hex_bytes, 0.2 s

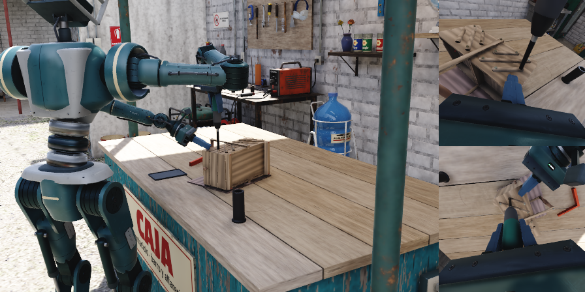R -18 277 1720, 14 99 9, -57 1 82, 32. L -61 431 1747, 86 47 -19, -22 1 -98, 0. Base. Camera 599, -1 24 97, 100 3 0

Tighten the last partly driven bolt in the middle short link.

80680281F800800800FFF800800800800800800FFF800800800
